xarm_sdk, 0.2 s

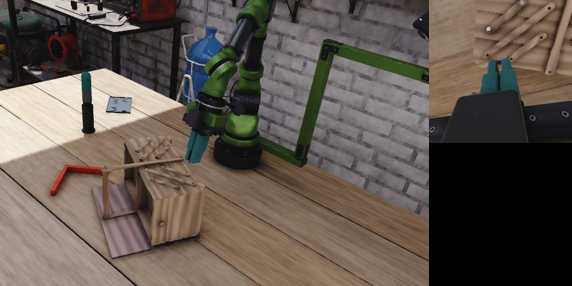R 394 123 217, 27 -2 -96, -12 -99 -2, 6. Camera 1016 626 708, -71 -51 -49, -63 77 12
arm.set_servo_cartesian([393.9, 123.2, 217.5, -179.0, -15.9, -7.4])
arm.set_gripper_position(56)

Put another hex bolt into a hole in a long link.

arm.set_servo_cartesian([397.6, 139.0, 207.2, -180.6, -19.5, -1.9])
arm.set_gripper_position(1)
